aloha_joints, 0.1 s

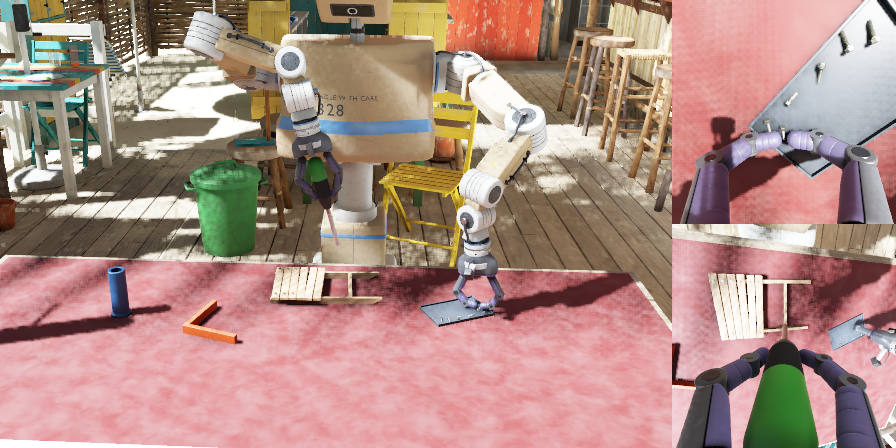R joints 117 15 -109 111 -55 18 100, 345 -64 266, 0 23 -97, 0 97 23, 28, tips 0 -22 146, 0 22 146. L joints 74 30 -109 76 -63 -13 -154, 409 310 4, 3 10 -99, -34 -93 -10, 5, tips 0 11 130, 0 -10 131. Torso joints 541. Base. Camera 1936 49 828, -93 -5 -37, -5 100 0
[1.296, 0.526, -1.896, 1.320, -1.104, -0.222, -2.682, 0.04, 0.000, 0.011, 0.130, 0.000, -0.010, 0.131, 2.048, 0.260, -1.907, 1.932, -0.965, 0.316, 1.738, 0.22, 0.000, -0.022, 0.146, 0.000, 0.022, 0.146, 0.541, 0.000, 0.000, 0.000]

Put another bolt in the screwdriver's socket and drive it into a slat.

[1.289, 0.520, -1.899, 1.306, -1.094, -0.221, -2.690, 0.04, 0.000, 0.011, 0.130, 0.000, -0.011, 0.131, 2.051, 0.260, -1.906, 1.932, -0.966, 0.319, 1.738, 0.10, 0.000, 0.005, 0.133, 0.000, -0.018, 0.123, 0.541, 0.000, 0.000, 0.000]
